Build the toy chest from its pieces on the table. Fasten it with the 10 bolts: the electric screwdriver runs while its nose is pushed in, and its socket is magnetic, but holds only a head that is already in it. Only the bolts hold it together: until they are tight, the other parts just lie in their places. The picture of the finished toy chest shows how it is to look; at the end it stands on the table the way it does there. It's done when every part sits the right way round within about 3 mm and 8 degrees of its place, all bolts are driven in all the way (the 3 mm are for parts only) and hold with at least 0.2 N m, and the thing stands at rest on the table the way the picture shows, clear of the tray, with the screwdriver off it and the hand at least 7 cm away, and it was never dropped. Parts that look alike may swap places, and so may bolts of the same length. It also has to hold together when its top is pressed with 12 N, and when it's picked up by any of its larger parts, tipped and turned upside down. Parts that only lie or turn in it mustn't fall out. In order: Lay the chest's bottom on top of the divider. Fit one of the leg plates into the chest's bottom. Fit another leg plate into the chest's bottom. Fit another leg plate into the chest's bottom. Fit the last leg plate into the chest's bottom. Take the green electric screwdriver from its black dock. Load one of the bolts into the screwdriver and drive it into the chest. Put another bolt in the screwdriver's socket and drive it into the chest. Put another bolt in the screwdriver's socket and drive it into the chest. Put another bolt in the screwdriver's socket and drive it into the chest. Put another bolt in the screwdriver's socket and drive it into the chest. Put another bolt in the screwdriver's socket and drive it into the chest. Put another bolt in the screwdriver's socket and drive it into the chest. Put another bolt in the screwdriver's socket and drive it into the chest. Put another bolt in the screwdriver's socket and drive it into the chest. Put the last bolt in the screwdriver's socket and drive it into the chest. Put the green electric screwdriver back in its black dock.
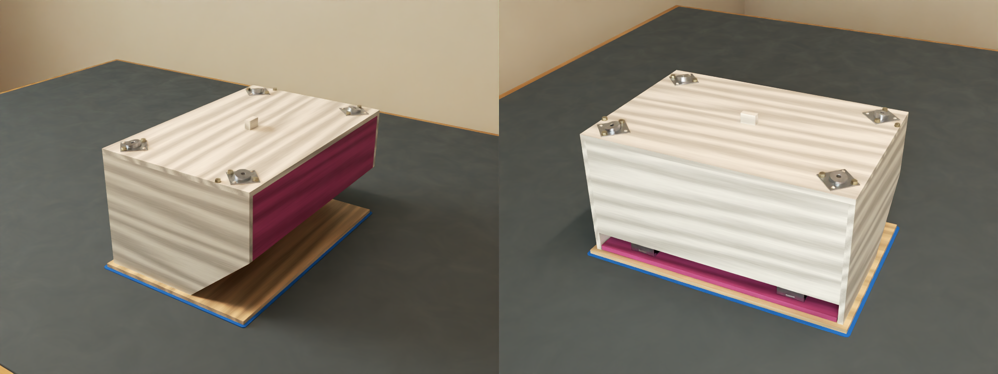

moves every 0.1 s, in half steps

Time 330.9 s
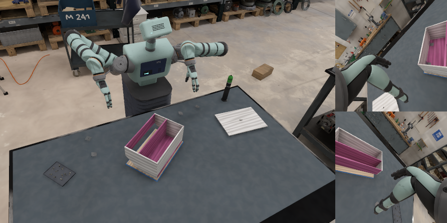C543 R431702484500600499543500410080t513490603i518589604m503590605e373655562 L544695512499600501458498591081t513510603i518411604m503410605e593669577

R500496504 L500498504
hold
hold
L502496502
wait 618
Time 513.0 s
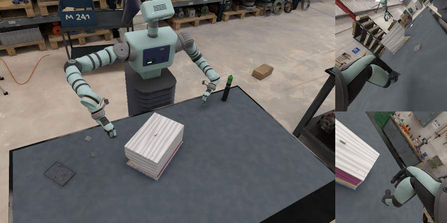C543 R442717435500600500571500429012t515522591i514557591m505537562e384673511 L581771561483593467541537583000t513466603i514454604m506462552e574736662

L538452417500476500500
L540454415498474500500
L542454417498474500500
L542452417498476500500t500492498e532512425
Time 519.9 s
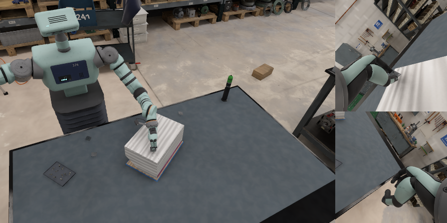C543 R322717379500600500571500430012t515522591i514557591m505537562e263672455 L494742432509593463478538590000t513466603i514454605m506462552e469734538

L498510502t501494498i501506498
Lt500499500i500501500
Lt500501500i500499500
L500494504t500502500i500499500
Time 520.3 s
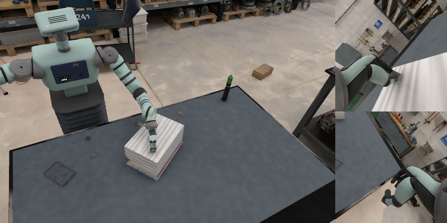C543 R322717379500600500571500430012t515522591i514557591m505537562e263672455 L494743432509593463478538590000t513466604i514453605m506462552e468734538

L500494504t500500499i500501500
L500492504t500500499i500500499
L500488504t500504500i499496499
L502488504t500505500i499495499
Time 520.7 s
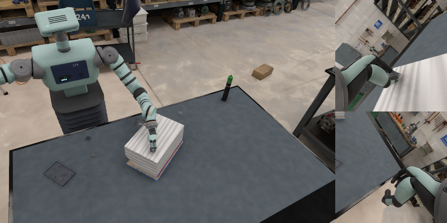C543 R322717379500600500571500430012t515522591i514557591m505537562e263672455 L494742432509593463478538590000t513468603i514452605m506462552e469734538

L502492506t500505500
L500496506t500507501i500494501m500500502
L498498506t500507501i500494501m500501506
L498498508t500508501i500492501m500501504
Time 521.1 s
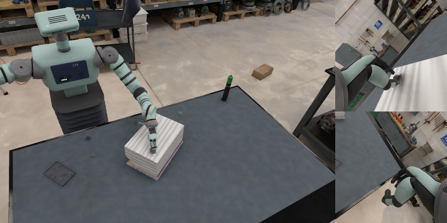C543 R322717379500600500571500430012t515522591i514557591m505537562e263672455 L494741433509593463478538590009t513476604i513445605m506463554e469734539

L498498508i500495500m500501506
L498498508t500508500i500493500m500500505
Lt500504500i500497500
L500498506t500507500i500494500m500500503
